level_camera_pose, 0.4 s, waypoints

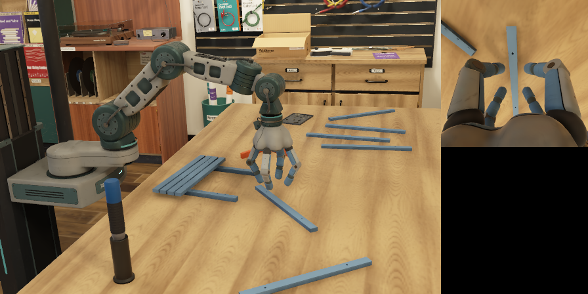R 121 573 1377, 1 100 -2, 91 -2 -41, 58, tips 0 -39 157, 39 0 157, 0 39 157, -38 0 158. Base. Camera 1400, -2 32 95, 100 5 0
R530643594501600498591498459058t500500500i500500500m500500500r500500500 B500500500

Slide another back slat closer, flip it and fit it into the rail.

R531646594500600500594500466059
